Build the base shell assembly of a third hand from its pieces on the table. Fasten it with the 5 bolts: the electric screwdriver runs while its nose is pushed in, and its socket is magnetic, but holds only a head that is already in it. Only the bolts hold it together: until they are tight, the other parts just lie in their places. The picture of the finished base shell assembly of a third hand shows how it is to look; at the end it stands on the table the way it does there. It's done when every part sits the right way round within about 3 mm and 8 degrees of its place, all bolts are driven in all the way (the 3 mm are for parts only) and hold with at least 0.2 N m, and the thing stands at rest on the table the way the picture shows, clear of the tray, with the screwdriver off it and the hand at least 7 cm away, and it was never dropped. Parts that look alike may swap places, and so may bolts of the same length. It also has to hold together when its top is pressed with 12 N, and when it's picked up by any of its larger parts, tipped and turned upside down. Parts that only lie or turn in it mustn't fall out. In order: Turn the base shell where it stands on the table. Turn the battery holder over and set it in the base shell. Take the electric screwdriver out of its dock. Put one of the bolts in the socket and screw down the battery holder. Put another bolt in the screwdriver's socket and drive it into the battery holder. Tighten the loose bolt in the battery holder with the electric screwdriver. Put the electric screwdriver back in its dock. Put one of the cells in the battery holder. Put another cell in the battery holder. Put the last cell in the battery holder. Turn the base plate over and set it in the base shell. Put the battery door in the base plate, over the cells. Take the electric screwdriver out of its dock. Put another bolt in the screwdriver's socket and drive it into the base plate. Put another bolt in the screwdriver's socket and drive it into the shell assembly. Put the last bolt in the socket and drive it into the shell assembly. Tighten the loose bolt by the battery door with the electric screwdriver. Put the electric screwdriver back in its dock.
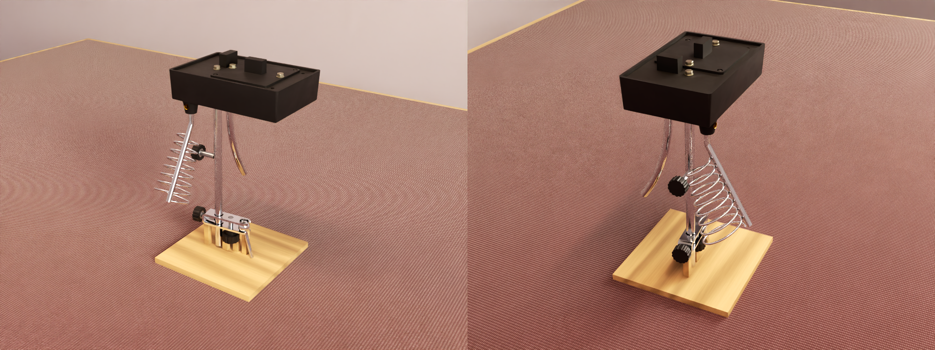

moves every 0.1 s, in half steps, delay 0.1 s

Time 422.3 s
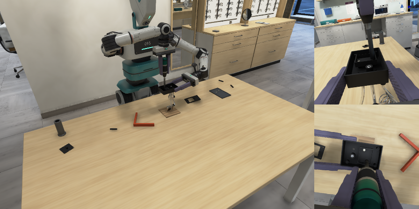C532 R508629542499600500413499451034e439572516 L519654545414517452451500587075e587634651

R500500500
hold
hold
hold
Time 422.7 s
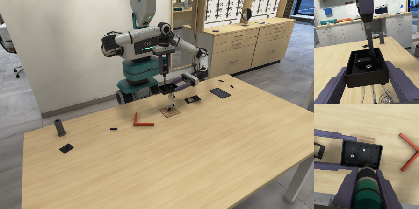C532 R508629542499600500413499451034e439572516 L519654545414517452451500587075e587634651

hold
hold
hold
R501492498
R503484499
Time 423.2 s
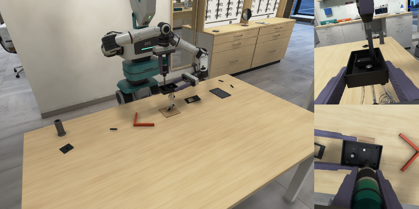C532 R508629542499600500413499451034e439572516 L519654545414517452451500587075e587634651

R508478494
R516482489
R528486478
R533492471
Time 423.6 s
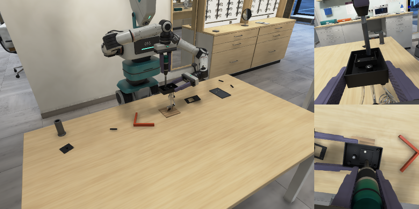C532 R512625539499600500413499451034e442571517 L519654545414517452451500587075e587634651

R524506478
R512516489
hold
R501502498
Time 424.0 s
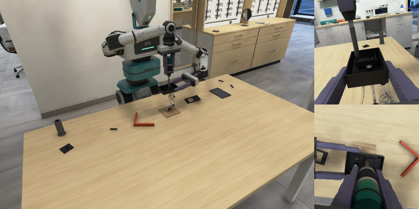C532 R515627536499600500413499451034e444572518 L519654545414517452451500587075e587634651

hold
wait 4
R499502502
R499504502
R497506501
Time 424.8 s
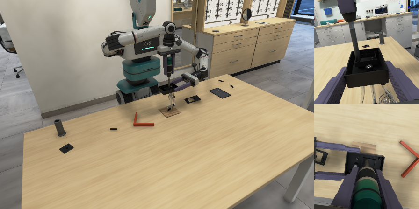C532 R515627536499600500413499451034e444572517 L519654545414517452451500587075e587634651

R497506501
hold
R500508500
R500510500
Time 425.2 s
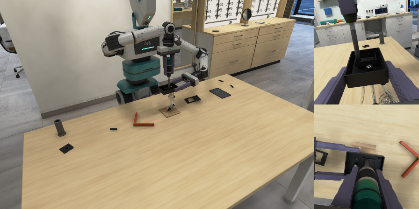C532 R515628536500600499413499452034e443573517 L519654545414517452451500587075e587634651

R498510499
R497510501
hold
hold
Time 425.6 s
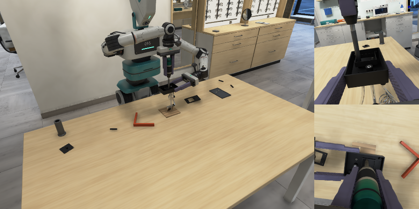C532 R514629537500600499413499451034e443573517 L519654545414517452451500587075e587634651

R498508499
hold
R501508498
R500510500
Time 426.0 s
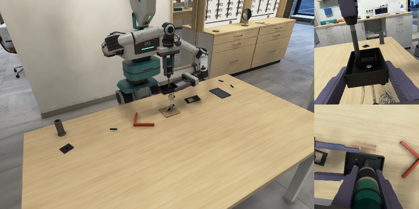C532 R514629536500600499413500451034e443573517 L519654545414517452451500587075e587634651

R502512501
R501512503
R499512502
hold
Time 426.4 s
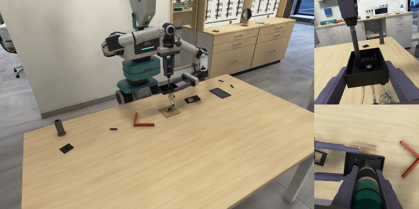C532 R515629537499600499413499451034e444573517 L519654545414517452451500587075e587634651

hold
hold
hold
hold
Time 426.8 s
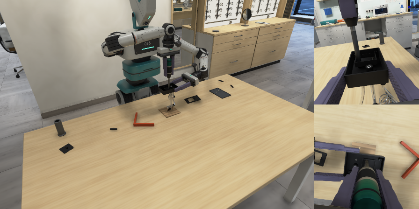C532 R515629537500600499413499451034e443573517 L519654545414517452451500587075e587634651

hold
hold
hold
R499510502
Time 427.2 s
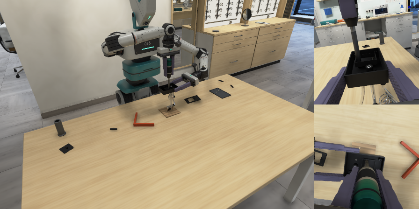C532 R515630537500600499413499451034e443573517 L519654545414517452451500587075e587634651

hold
hold
hold
hold
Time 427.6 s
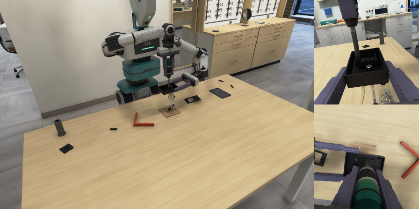C532 R515630537500600499413499451034e443573517 L519654545414517452451500587075e587634651

hold
hold
hold
hold
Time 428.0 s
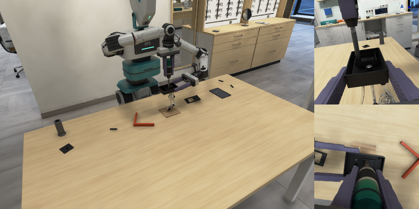C532 R515630537500600499413499451034e443573517 L519654545414517452451500587075e587634651

hold
hold
hold
R500510500
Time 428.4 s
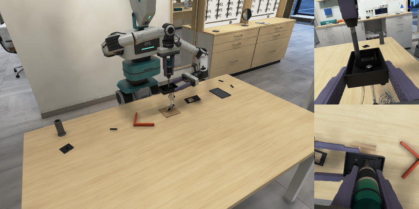C532 R515630537500600499413499451034e443573517 L519654545414517452451500587075e587634651

hold
hold
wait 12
R499506502
R499502502
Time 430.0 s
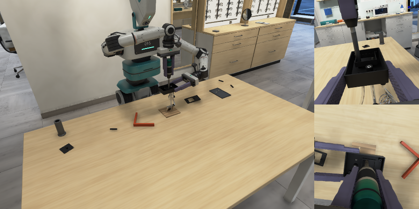C532 R515630536500600499413499451034e443573517 L519654545414517452451500587075e587634651

R499500502
R499500502
hold
hold
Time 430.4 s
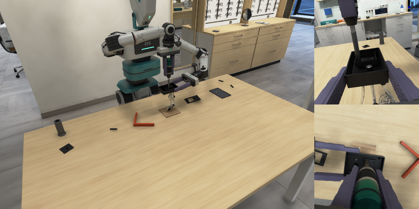C532 R515629537500600499413499451034e443573517 L519654545414517452451500587075e587634651

hold
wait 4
R499498502
R499490502
R499478502
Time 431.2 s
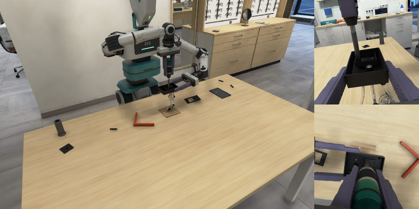C532 R515629537500600499413499451034e443573517 L519654545414517452451500587075e587634651

R499462502
R501456498
R503454499
R500466500
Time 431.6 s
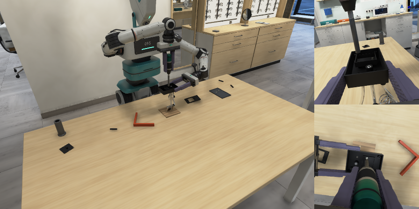C532 R514621537499600500413499451034e444570518 L519654545414517452451500587075e587634651

hold
R501498498
hold
hold
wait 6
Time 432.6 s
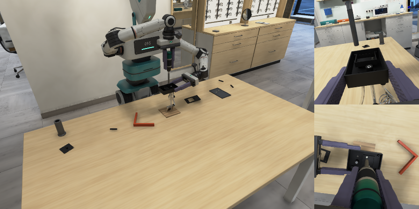C532 R514618537499600500413499451034e444568519 L519654545414517452451500587075e587634651

hold
hold
hold
hold
hold
R500498500
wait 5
L500508500501500498506
hold
L502508501501500498514
hold
L500500500500500500487
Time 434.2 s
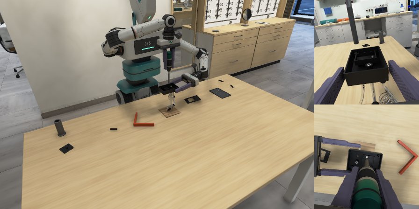C532 R515618537499600500413499451034e444568519 L519655545414518452451500587089e587634651

hold
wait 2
L500500500500500500507
hold
hold
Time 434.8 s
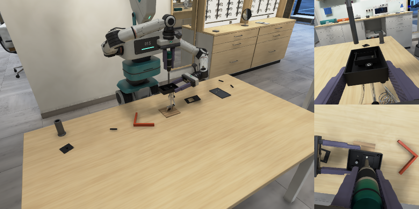C532 R515618537499600500413499451034e444568519 L519655545414518452451500587076e587634651

hold
hold
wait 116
L500500500500500500514
R493490496 L510498508e506490508
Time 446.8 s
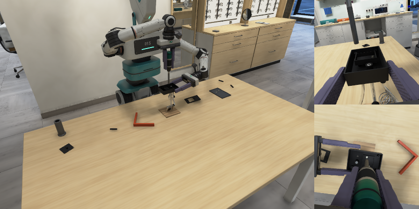C532 R515618537499600500413499451034e444568519 L519655545414518452451500587083e587634651

R485480489e480480504 L528494518
R463482473e454472500 L548488528
R437492456 L561486537501500498497
R419500444 L570496550506500494500
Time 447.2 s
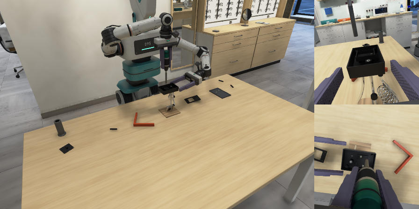C532 R506616531499600499413499451034e434565518 L529653551414518452451500587097e589630657

R416504441 L572512564513500487493
R416510441499502502500 L575524573517498480500
R414514440e413520488 L576532577518498477496
R414518440499504502500 L577534578520500477500
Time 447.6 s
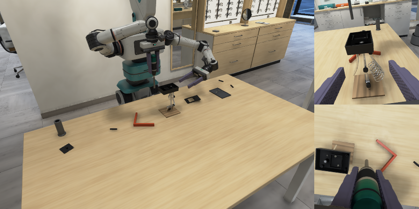C532 R487618517499600500412499452034e415570514 L545658566419535454449497586086e590620670

R414522442500506500500 L579532579520498477497
R413524444501508503500 L577534580520498477500
R413524444499508502500 L572534583520498477496
R415528445500508500500 L574532581520498477500
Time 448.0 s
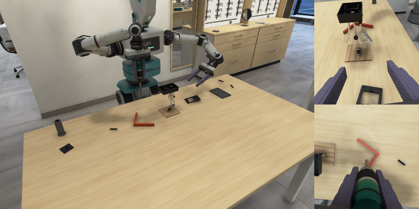C532 R470623506499600500410499456034e401576513 L560664582426553458447493585079e589613679

R417530445500508500500 L576530577520498477497
R419528444499508502500e437524519 L574528575520496477500
R419526444499508502500 L572528574520496477496
R417526445499508502500 L574530577519496475500
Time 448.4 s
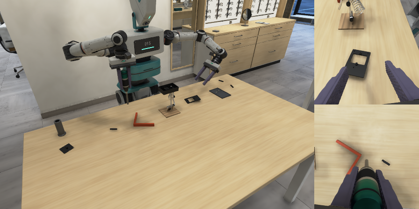C532 R452630494499600500408499462034e385583517 L577670599438570465443490582072e587606687

R417530445499508502500 L573532579519496475496
R418528443498510499500 L572530581518496477500
R418526442498508499500 L572528583518494477497
R419524440499508502500 L576528584519494475500
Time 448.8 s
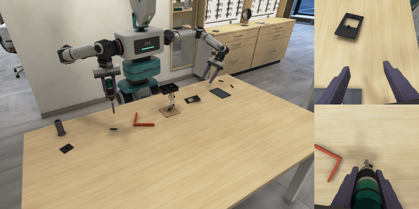C532 R433637481499600500405499468034e374589522 L593677616453585474438490578065e584601693

R419522440499508502500 L580532583519494475496
R419522444500508500500 L582534584517494474500
R421520453498508499500 L580530583517494474497e489494515
R419518465497508501500e479506518 L579524585517494474500
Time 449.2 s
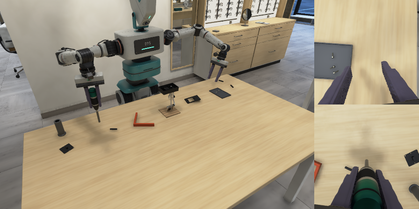C532 R412643468499600501403499474034e368594526 L613685637474596485432493573058e581596698

R418516473497510501500 L577520584516494476496
R417510483497510501500 L576520584516494476500
R415510495499510502500 L572524576514494475500e496500507
R418502505500510500500 L562520560511496478500
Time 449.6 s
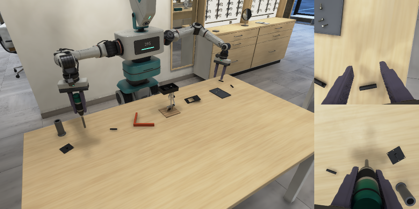C532 R393647464498600500402498482034e362596531 L629690655492600496428497569054e579594699

R419498515500510500500 L548514541509496484500
R415496527500510500500 L525510525507498492500
R415496535500510500500 L510504509503500497503
R415490546499510502500 L502502501501500498500
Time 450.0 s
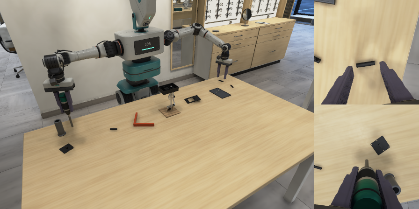C532 R375646469499600500401499490034e355600540 L636692661500600501427499568054e580595699

R415484552499510502500
R416484557502512501500
R422488557502512501500 L500500500500500500503
R436490546502508501500e479506544 L500498500500500500496
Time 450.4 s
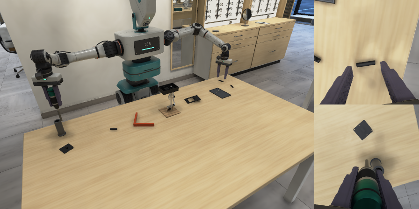C532 R358644480499600500400499497034e349604549 L636692661500600501427500568057e580595699

R454492531502506501500
R474494517 L500500500
R490496505
hold
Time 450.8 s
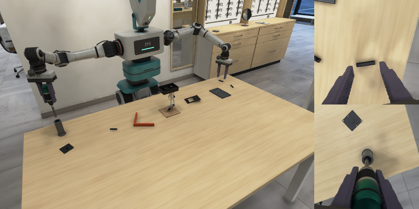C532 R349643486499600501400499501034e346605556 L636692661500600501427500568053e580595699

hold
hold
hold
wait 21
R499504502e498492508
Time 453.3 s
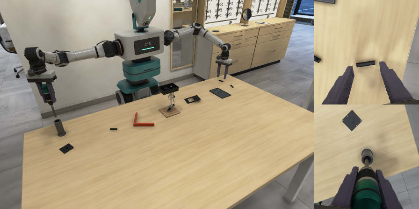C532 R349643486499600501400499501034e346605556 L636692661500600501427500568053e580595699

R497522503 Le500502500
R496540505e489490526
R496552507
R498554506498500499500e491484528
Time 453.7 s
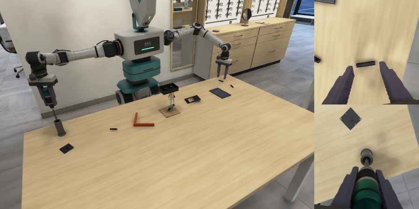C532 R349651487498600501400498501034e344603560 L636692661500600501427500568053e580594699

R501560503 Le499508502
R504560499e496500511
R502556501 Le497506503
R499550502e498494508
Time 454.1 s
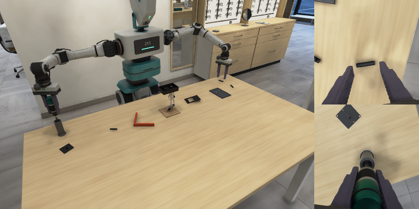C532 R349665487499600501400499501034e343604563 L636692661500600501427500568053e580594699

R497542503
R497530501
R499522502
R500512500
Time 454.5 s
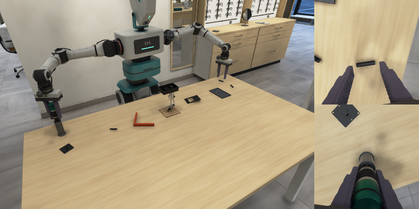C532 R348672488499600500400499501034e343603564 L636692661500600501427500568053e580594699

R500506500
hold
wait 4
R501500503502500501522
hold
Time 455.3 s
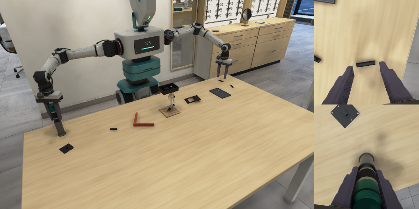C532 R348674487499600500400499501034e343603564 L636692661500600501427500568053e580594699

hold
hold
R498498499
R500486500
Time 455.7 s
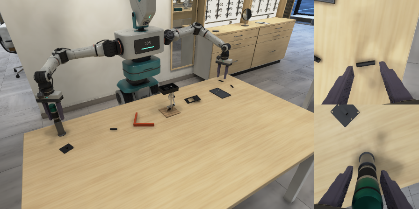C532 R349674488498600501400498501056e343603564 L636692661500600501427500568053e580594699

R502468501
R499452502
R498440499
R496432499e502502492
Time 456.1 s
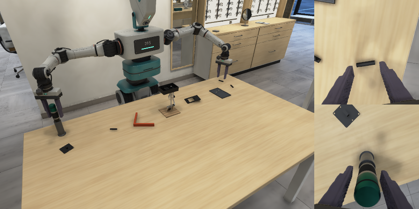C532 R348667488499600501400498501056e343602564 L636692661500600501427500568053e580594699

R497428497500500500500
R501430498 L500500500
R502436501e504484487
R500448500 Le499506502
